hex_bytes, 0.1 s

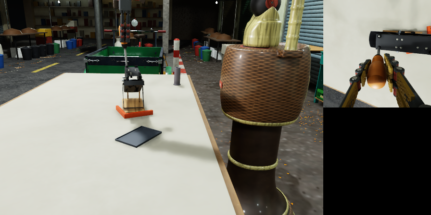R -174 76 1283, -6 97 24, 23 25 -94, 35. Base. Camera 400, 0 31 95, 100 -1 0

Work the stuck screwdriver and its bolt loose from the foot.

7F67F47E6800800800DA5800800800
